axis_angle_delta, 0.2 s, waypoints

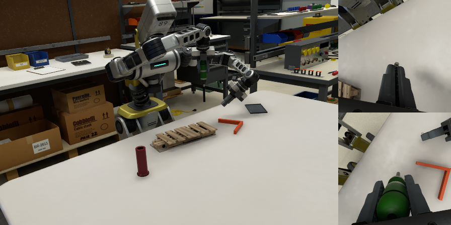R 279 147 1046, -19 17 -97, 67 74 0, 31. L 290 288 835, -48 -54 -69, 26 67 -70, 2. Base. Camera 1396 -961 1398, -74 58 -34, 63 77 -7

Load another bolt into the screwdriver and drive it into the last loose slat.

right position: 0.1 -0.1 0.1; rotation: -0.05 -0.10 0.99 0.3; gripper: 2.1
left position: 0.1 -1.4 0.0; rotation: 0.25 0.84 0.48 9.5; gripper: 0.0
base: 0.0 0.0 0.0
